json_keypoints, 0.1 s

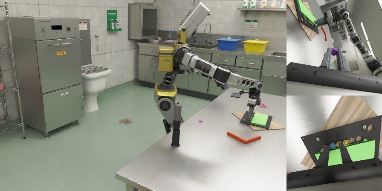R 503 -310 808, 0 4 -100, 48 87 4, 30. L 400 12 909, 0 -100 0, -51 0 86, 18. Base. Camera -138 -1923 1443, -5 95 -31, 100 5 2
{"right": {"points": [503.2, -315.2, 928.3, 490.8, -331.8, 807.4, 515.0, -288.2, 809.3]}, "left": {"points": [399.4, 132.4, 909.0, 390.2, 12.4, 925.5, 409.2, 12.4, 893.1]}, "base": [0.0, 0.0, 0.000]}

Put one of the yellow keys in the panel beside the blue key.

{"right": {"points": [496.2, -302.5, 943.4, 476.5, -294.5, 822.7, 503.3, -253.2, 831.4]}, "left": {"points": [399.3, 132.5, 909.0, 390.7, 12.5, 924.5, 408.5, 12.5, 894.1]}}
